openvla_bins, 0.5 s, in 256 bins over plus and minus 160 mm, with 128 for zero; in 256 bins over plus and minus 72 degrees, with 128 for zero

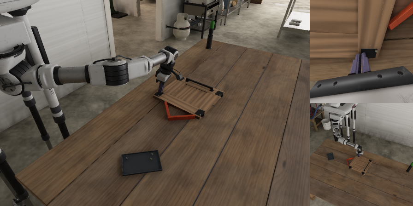R 33 -74 1167, -19 74 65, -40 55 -74, 5. Base. Camera 672, 0 -80 -60

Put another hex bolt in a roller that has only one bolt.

126 129 126 128 157 150 11 128 128 128
